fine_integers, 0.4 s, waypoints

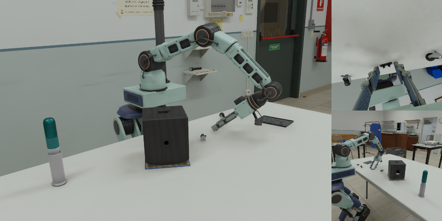R 413 90 784, -73 -31 -62, 39 -92 0, 48. Base. Camera 1263 -795 1216, -79 55 -28, 59 81 -5
41285,9024,78410,26235,5341,-12812,4817,0,0,0

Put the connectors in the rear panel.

41411,9022,78287,26239,5344,-12802,4809,-1,0,0
